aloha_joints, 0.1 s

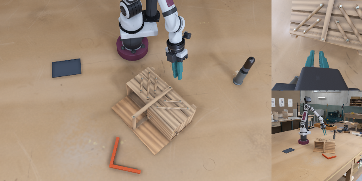R joints -29 5 130 -16 30 79, 320 158 183, 32 11 -94, -73 -61 -31, 13. Camera 879 -82 1090, -49 5 -87, 13 99 -1
[-0.502, 0.084, 2.262, -0.274, 0.531, 1.371, 0.16]

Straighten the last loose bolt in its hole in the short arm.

[-0.309, 0.099, 2.244, -0.020, 0.585, 1.048, 0.16]
